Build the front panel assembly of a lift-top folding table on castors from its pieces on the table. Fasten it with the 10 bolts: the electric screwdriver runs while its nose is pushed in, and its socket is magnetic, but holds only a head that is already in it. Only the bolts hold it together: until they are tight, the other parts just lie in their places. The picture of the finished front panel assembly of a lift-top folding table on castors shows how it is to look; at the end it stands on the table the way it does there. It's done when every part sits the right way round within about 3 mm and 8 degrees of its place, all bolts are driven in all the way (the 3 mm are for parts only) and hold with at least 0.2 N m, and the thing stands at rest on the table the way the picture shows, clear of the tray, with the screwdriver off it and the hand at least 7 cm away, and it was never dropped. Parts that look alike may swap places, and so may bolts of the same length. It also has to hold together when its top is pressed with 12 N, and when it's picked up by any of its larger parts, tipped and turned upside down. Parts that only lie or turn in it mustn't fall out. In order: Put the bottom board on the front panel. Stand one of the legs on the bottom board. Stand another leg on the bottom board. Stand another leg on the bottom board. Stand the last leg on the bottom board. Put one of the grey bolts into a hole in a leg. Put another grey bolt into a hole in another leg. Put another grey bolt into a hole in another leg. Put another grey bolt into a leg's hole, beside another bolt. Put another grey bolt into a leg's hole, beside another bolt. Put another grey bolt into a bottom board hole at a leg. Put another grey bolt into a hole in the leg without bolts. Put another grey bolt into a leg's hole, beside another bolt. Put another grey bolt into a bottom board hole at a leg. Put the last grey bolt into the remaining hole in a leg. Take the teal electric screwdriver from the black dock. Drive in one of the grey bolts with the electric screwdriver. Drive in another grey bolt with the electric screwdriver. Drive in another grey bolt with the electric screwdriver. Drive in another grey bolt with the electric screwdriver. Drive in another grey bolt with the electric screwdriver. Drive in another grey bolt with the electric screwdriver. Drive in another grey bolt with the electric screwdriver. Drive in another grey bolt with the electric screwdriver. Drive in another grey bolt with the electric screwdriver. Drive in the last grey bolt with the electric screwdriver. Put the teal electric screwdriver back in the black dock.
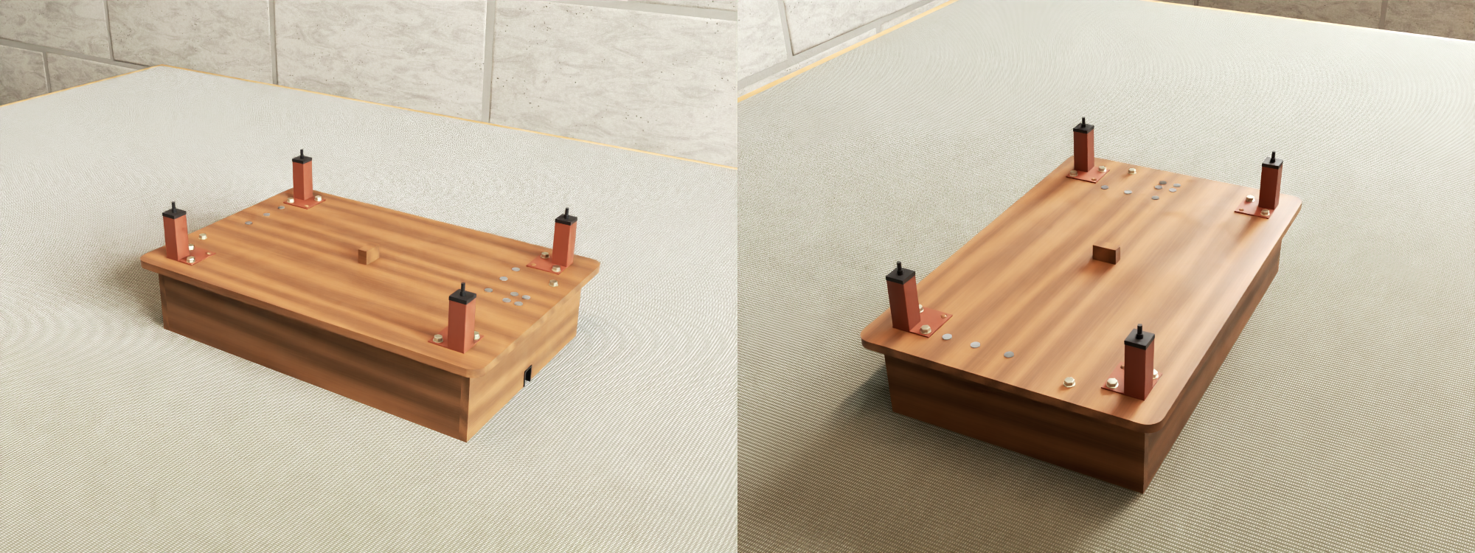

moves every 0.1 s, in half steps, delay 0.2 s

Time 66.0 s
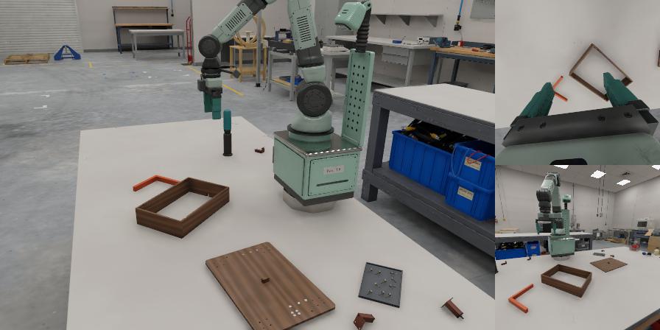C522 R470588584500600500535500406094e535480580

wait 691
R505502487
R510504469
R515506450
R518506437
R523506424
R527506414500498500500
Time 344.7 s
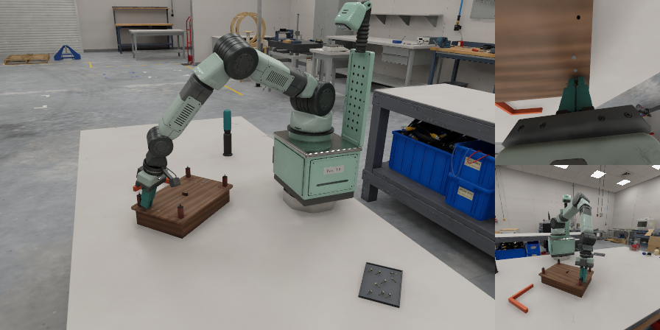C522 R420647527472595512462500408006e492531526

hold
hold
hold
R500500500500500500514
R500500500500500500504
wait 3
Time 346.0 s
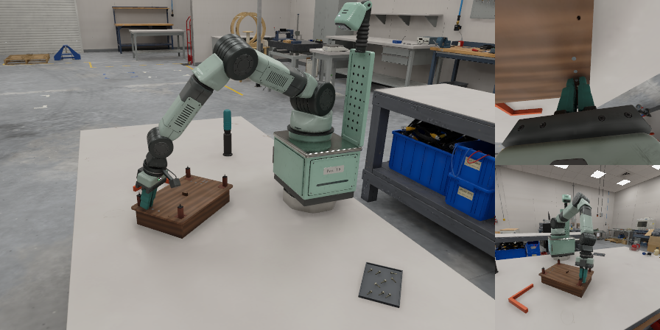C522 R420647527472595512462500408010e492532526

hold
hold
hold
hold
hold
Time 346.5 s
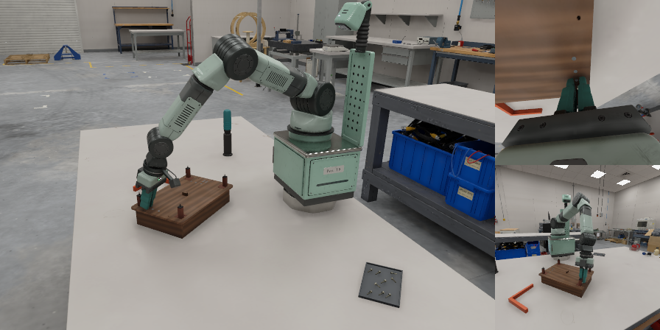C522 R420647527472595512462500408010e492532526

hold
hold
hold
hold
hold
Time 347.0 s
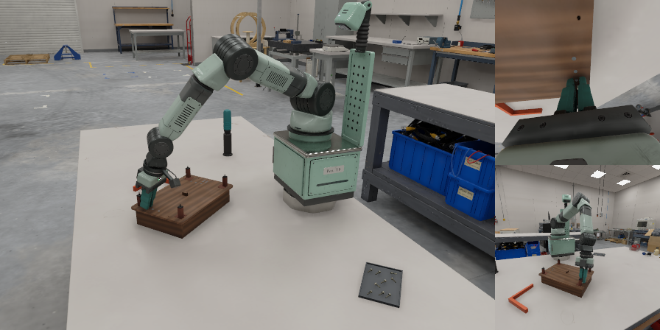C522 R420647527472595512462500408010e492532526

hold
hold
hold
hold
hold
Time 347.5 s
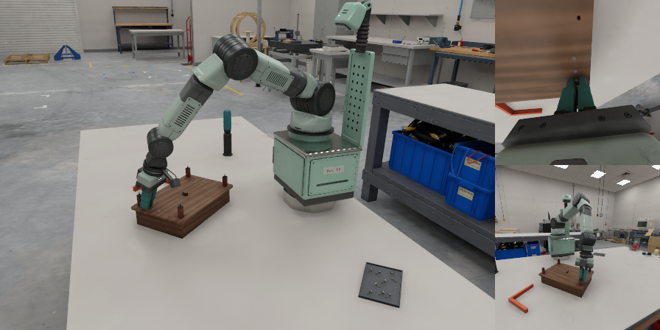C522 R420647527472595512462500408010e492532526

hold
hold
hold
hold
hold
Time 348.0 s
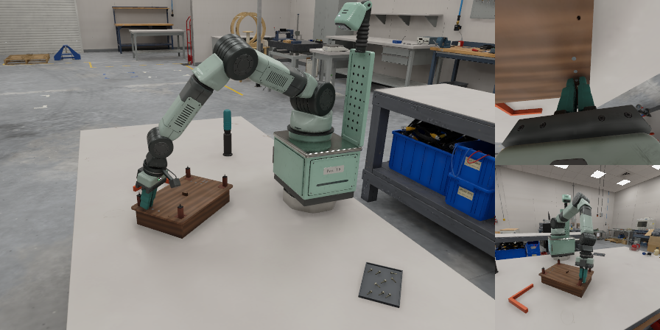C522 R420647527472595512462500408010e492532526

hold
hold
hold
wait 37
R502496499
R507478497
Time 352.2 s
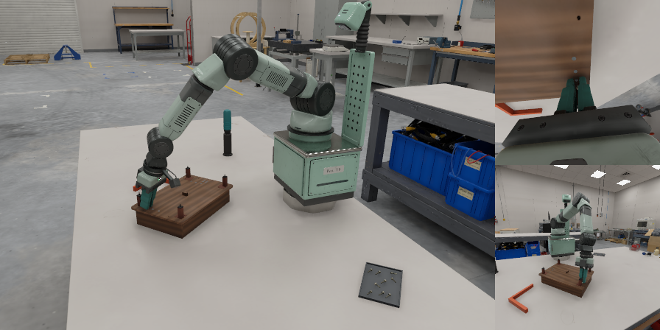C522 R420647527472595512462500408010e492532526

R517462495
R533456490
R553458487502498499500
R573462483503496497500
R588468481505494491500
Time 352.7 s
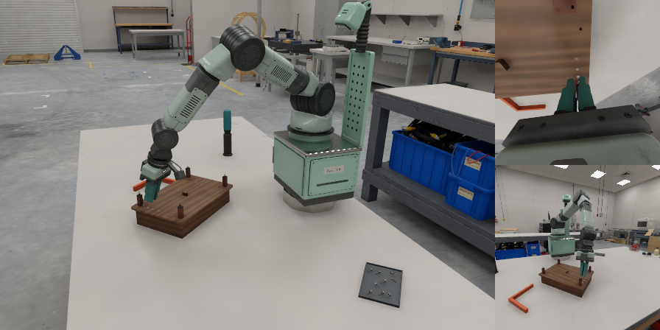C522 R428638525471595512462500407010e499522525

R599474476507492486500
R599480476508492483500
R602482474510492478500
R602484474509492472500
R606486473508494468500
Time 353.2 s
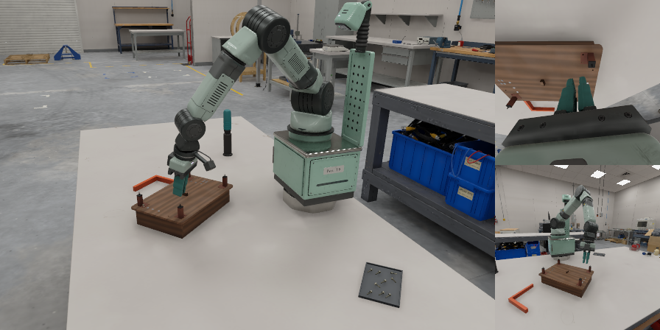C522 R453631518483597516470510405010e515512521

R604488474507496466500
R605490471504498465500
R607490470501502462518
R611492469500502461500
R605494467499502463500
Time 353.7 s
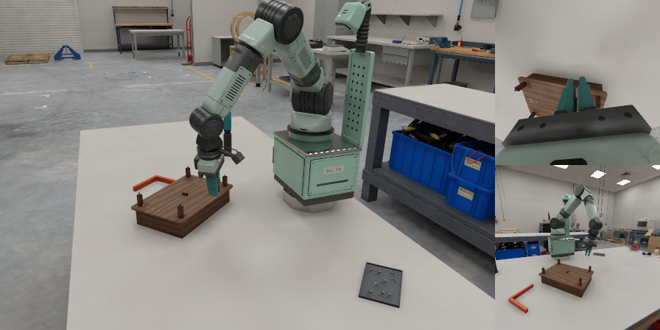C522 R483628511513597520478523405010e521507522

R605494465497502464500
R603496466495502463500
R603500466495502463500
R604504463495502463500
R605506460493502464500
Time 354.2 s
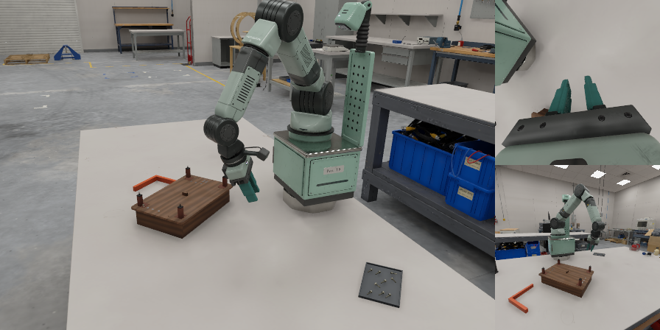C522 R508627503541589518485526405028e521507522

R605508460492502466500
R600510460492502466500
R600514458492502466500
R597516457490502467500
R595518458489502470500e487546471
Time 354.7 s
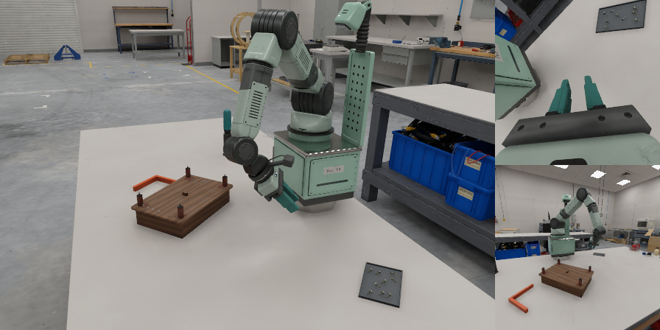C522 R539629491570571512493524403028e517515517

R595520458488502473500
R592524457485504476500
R594528456484504479500
R589532459485504485500
R584536458484506489500
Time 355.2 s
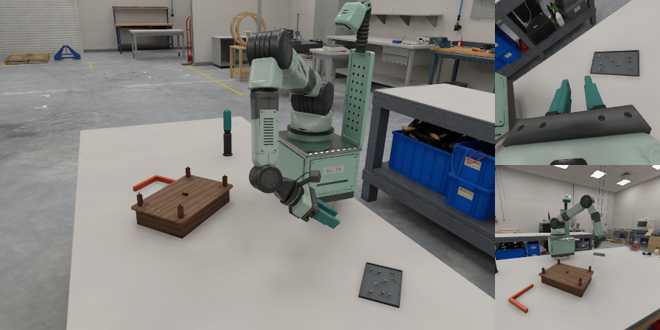C522 R566635479585552503496513401028e514529508

R582540457486506493500
R574542461490506498500
R572544464491506500500e524552470
R559542470
R548540475496502500500
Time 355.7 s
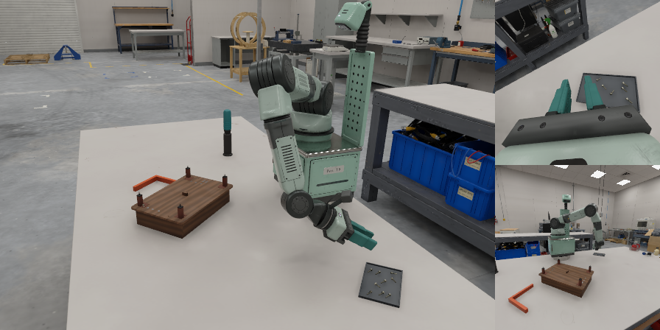C522 R587646469588547494492503400028e517543500

R537532479496502500500
R528528485
R519526489
R515524494
R509522496
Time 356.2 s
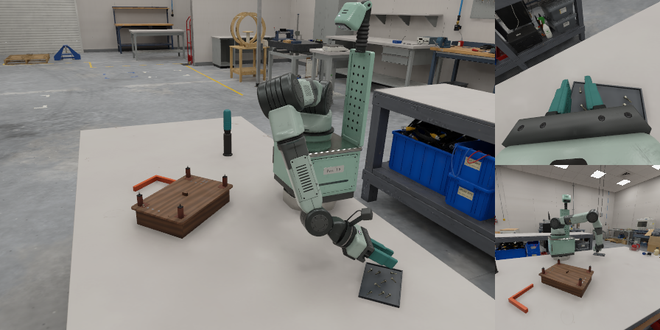C522 R597654464588547493491500400028e522554495

R504518498
hold
hold
hold
hold
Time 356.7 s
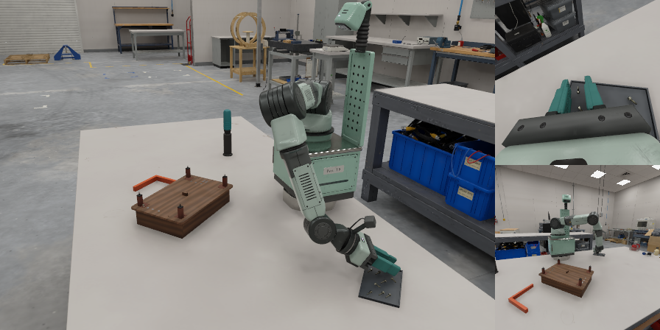C522 R598658463588547492491500400028e523557494

hold
R500502500
hold
R500500500
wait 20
R500502500500502500483
R499504503500504500500
R500506504500504500500
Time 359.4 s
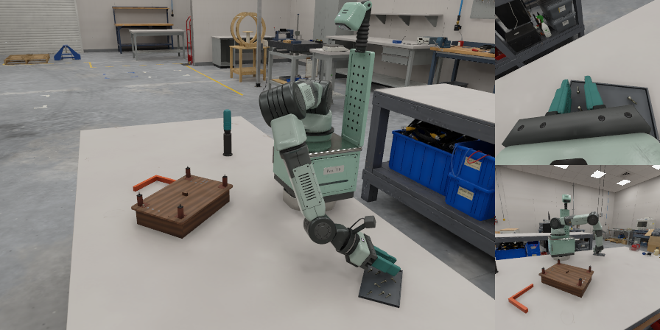C522 R598658463588547492490500400028e522558495

R502508504
R501510502
R500510500
R500508500
R500506500
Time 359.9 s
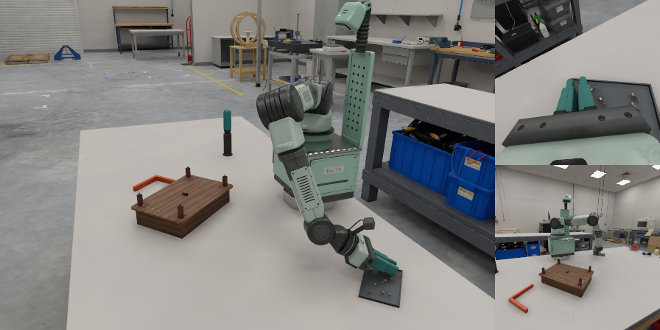C522 R598661464588547490489500401011e521560495

R500504500
R500504500
R500506500500500500489
R500500500
hold
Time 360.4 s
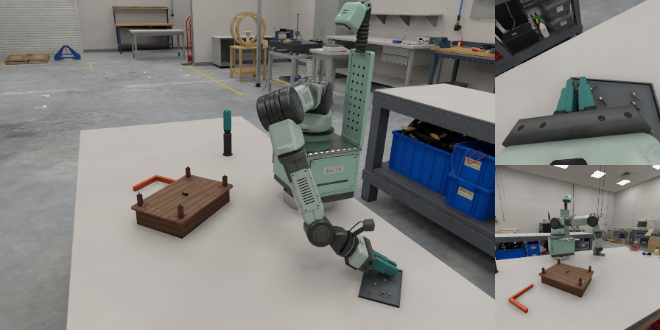C522 R599661464588546490489500401011e521561495

hold
hold
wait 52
R498494501
R490478502
R478462505
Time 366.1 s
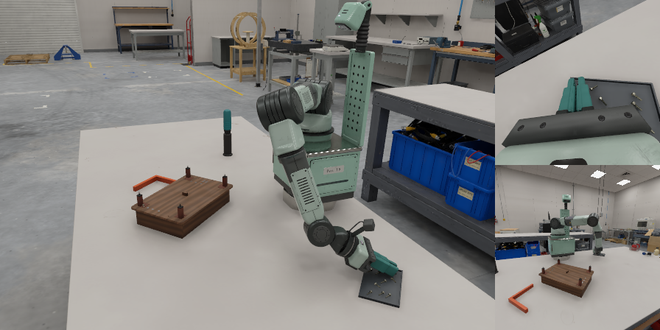C522 R598661464588547490489500401006e521560495

R462456513501504502500
R445456518501508506500
R430454524502512510500
R419456529504516514500
R414460534504522518500
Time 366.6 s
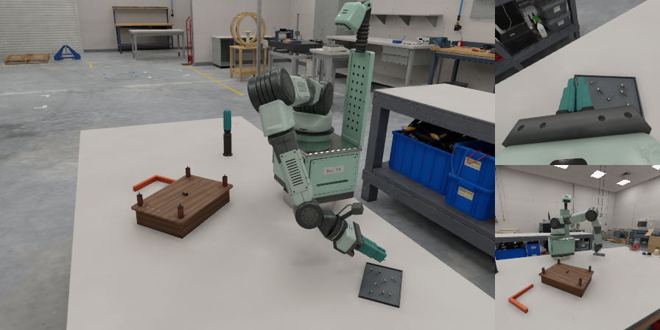C522 R586649468585551485483500401006e513545501

R416466537505528522500
R413472541509534526500e474420564
R413478545512536527500
R414482547515538528500
R416486548516538526500
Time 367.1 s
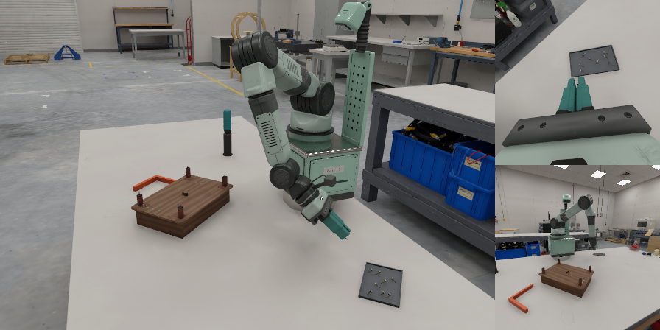C522 R562640478565569468456500410006e504524519

R417490550518536525500
R419492553519538524500
R422494552523538523500
R421494554525538522500
R423496558524538520500
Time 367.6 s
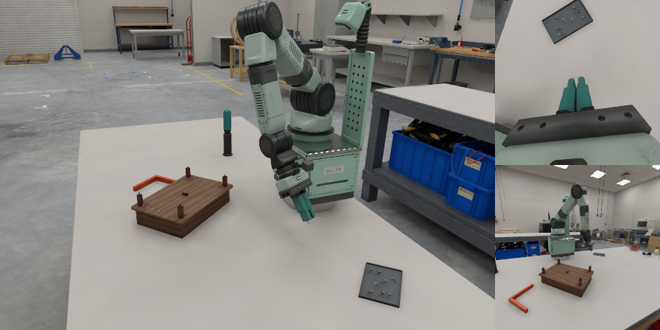C522 R540637493534587464427500432006e510507530

R426498561525538517500
R426500565527538517500
R426500565529538516500
R429500566530538513500
R429500566531538510500
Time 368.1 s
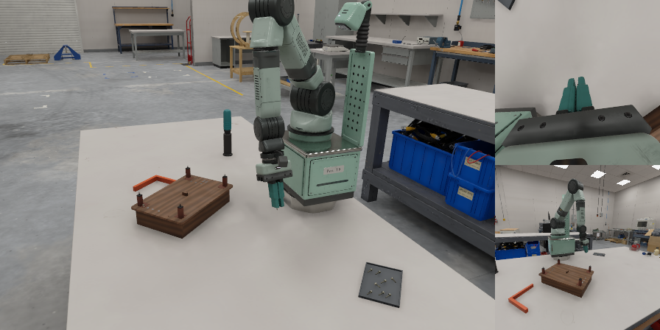C522 R520637510509597479407500462006e516499536

R428502569532538508500
R429502571531538506500
R431502572530538504500e461510530
R434500573530538500500
R433498576528534499500e462514532
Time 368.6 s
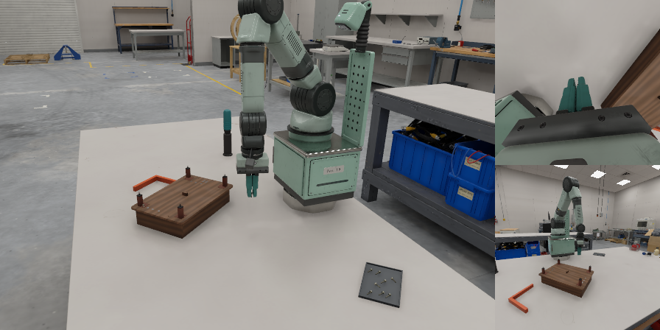C522 R500637530500600507400500498006e507500546

R434496577525530498500
R440496572521524497500
R446498570516518497500
R453504562511512500500
R464510553506508499500
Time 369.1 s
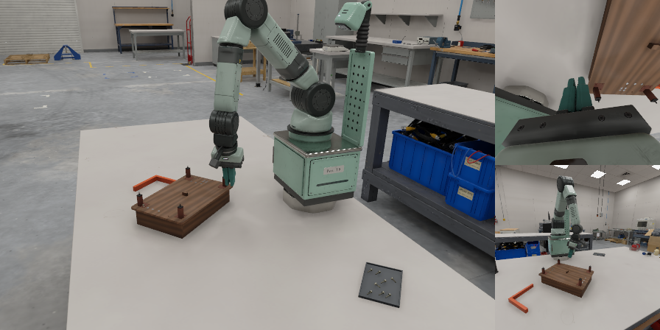C522 R484636550507596527403501524006e497503556

R477520541504504500500
R487526525
R494526516
R500524509500500500500
R501522508
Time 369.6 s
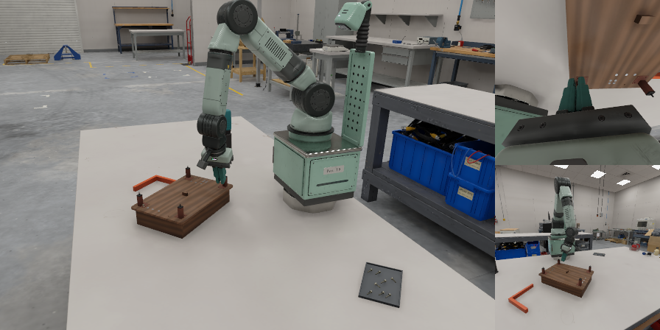C522 R478641560509595530404500528006e491508558

R501516506
hold
R500502500
hold
hold
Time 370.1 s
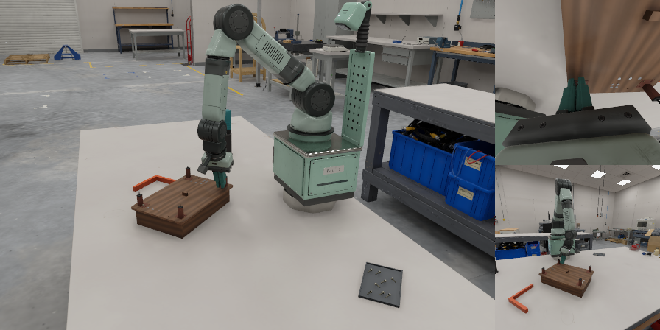C522 R478645561509595530404500528006e489510557

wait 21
R503502503
R506504504
R503506503
R501506502
R500506500
R500506500
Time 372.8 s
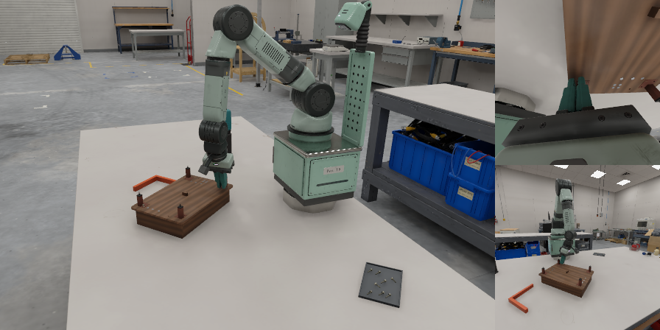C522 R479646562509595530404500528006e489511557

R500506500
R500506500
hold
hold
hold
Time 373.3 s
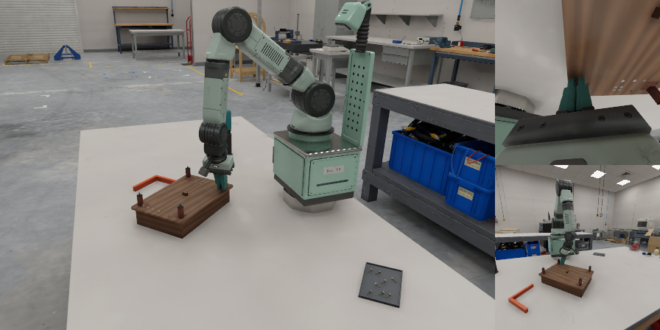C522 R479647562509595530404500528006e488512556

hold
Re492502521
hold
R500500500500502500514
R500500500500502500504
R500500500500500500500
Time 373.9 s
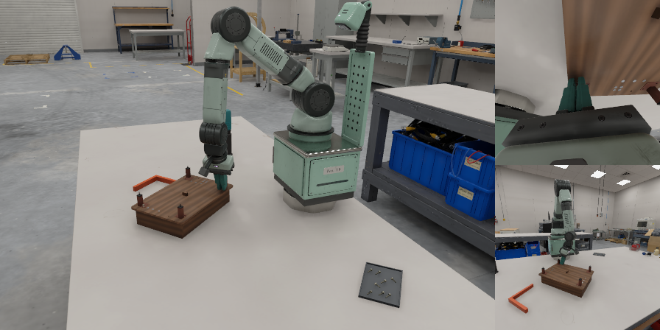C522 R479647562509595530404500528006e487512559

hold
hold
hold
hold
hold
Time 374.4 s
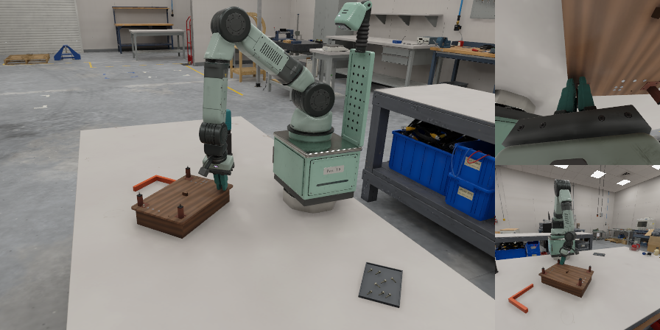C522 R479647562509595530404500528010e487513559

hold
hold
hold
hold
hold
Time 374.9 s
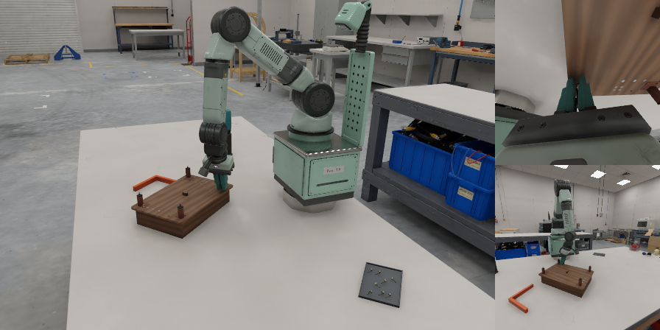C522 R479647562509595530404500528010e487512559

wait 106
R499498498
R499482494
R499466483
R505464463501498502500
R514470443500498504500
R527482427500496509500
R535494417500494511500
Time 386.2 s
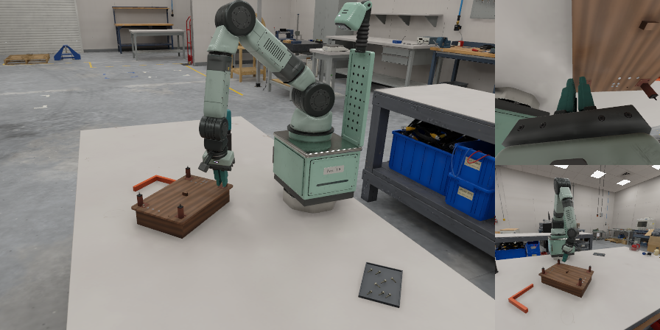C522 R480640554507595530404498528010e492507557

R540502408502492514500
R543504409500492520500
R544504413498492525500
R548502415497492528500e589500404
R552502414492492527500
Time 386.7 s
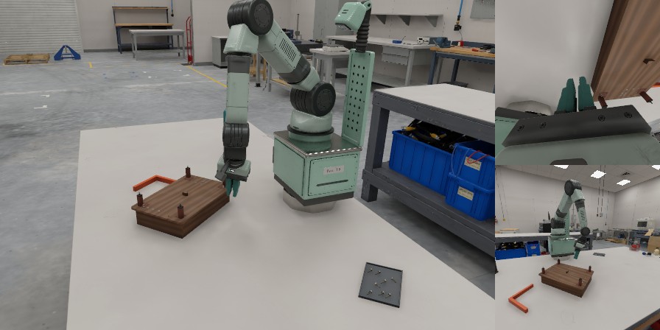C522 R491640530489595530404482521010e506507535

R550502415488492527518
R555502412486492528500
R557502416483494527500
R560502419479498527500
R564500417476500526500e616516460
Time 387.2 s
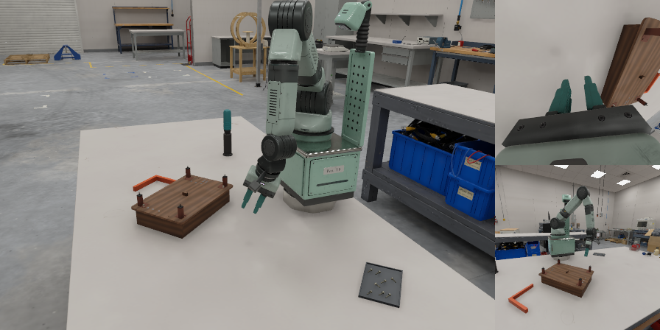C522 R505641507463591519410459517028e533508515

R567500420471504524500
R567500424468508523500
R573502428466512522500
R576502434463514521500
R577504442460516518500
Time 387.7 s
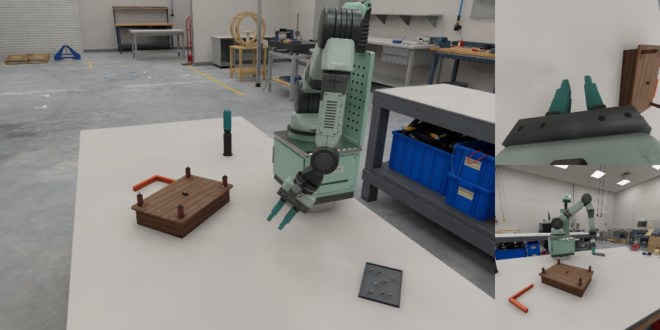C522 R524641485443582498423447535028e562514507

R581506447456516515500
R581508456455516513500
R582508462455516511500
R582508468453516508500
R582510473454514505500
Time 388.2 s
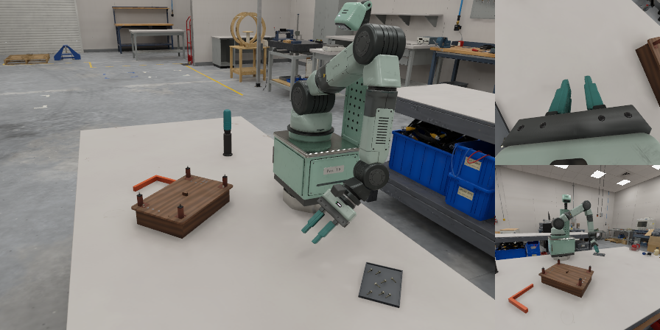C522 R546642471430568477437458565028e587524506

R584514476453512503500
R583518481455510502500e565552513
R586522486462508499500e537552499
R585524489469506499500e520550491
R571524493478504499500e512548488
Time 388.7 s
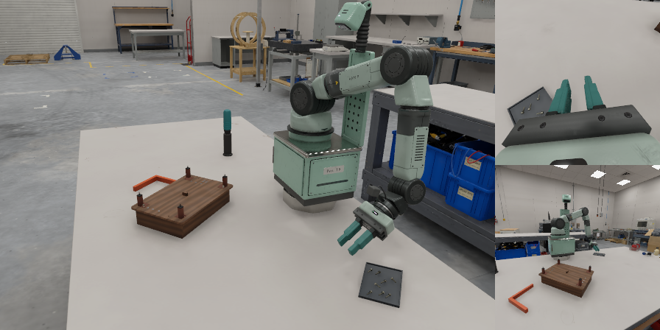C522 R567646466425554461446485583028e603534509

R565526498484502498500e513546490
R548524499491502500500e508540492
R539524500494500501500
R526522499e505530496
R518522501
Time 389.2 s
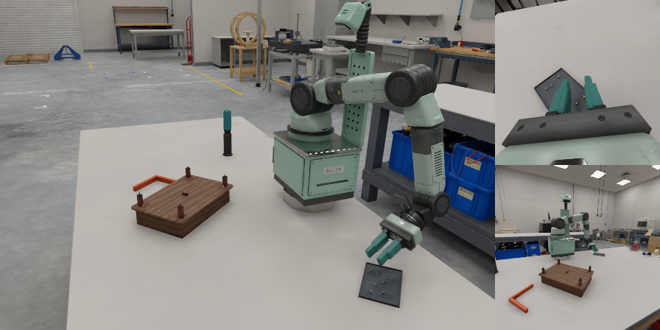C522 R585653464424547455449500586028e608548507

R506522499
R504518500
R502510499
hold
hold
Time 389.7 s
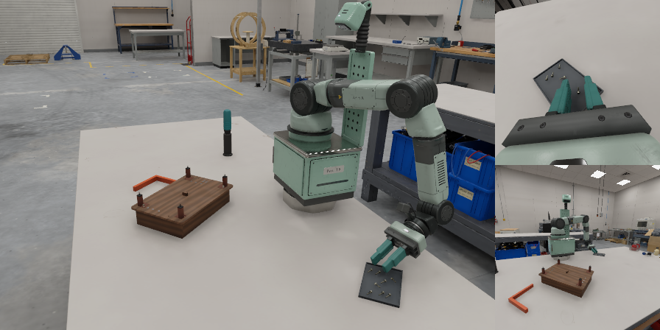C522 R587658464424547455449500586028e609554506

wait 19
R500502500500502500483
R502504499500504500500
R502506499500504500500
R500510500
R500512500
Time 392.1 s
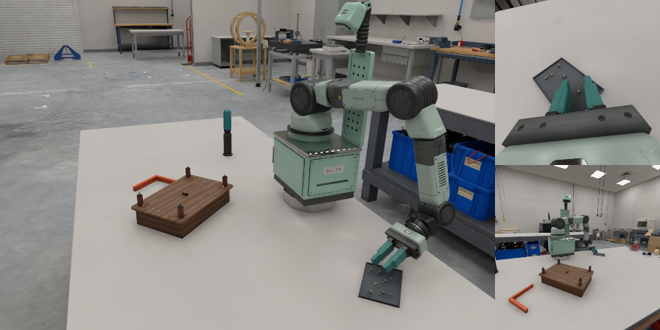C522 R588659464423547456450500587014e608555505

R500510500
R500506500
R500504500
R500504500
R500506500
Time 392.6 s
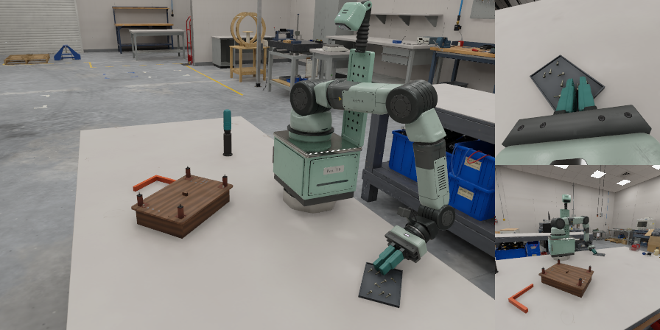C522 R588661464423547456451500587011e609557505

R500506500500500500489
R500500500
hold
hold
hold
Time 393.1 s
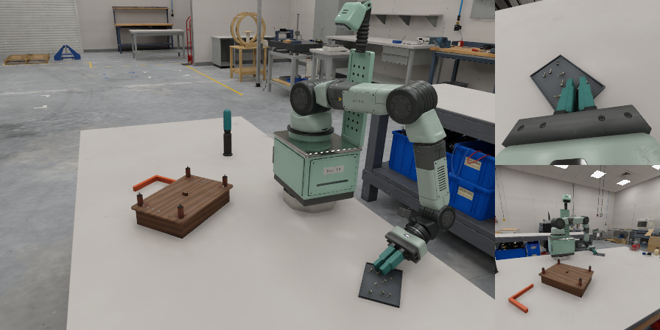C522 R588661464423547456451500587006e609557505

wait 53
R496490502
R488472503
R476458504503500501500
R460454509505502502500
R445448513508504503500
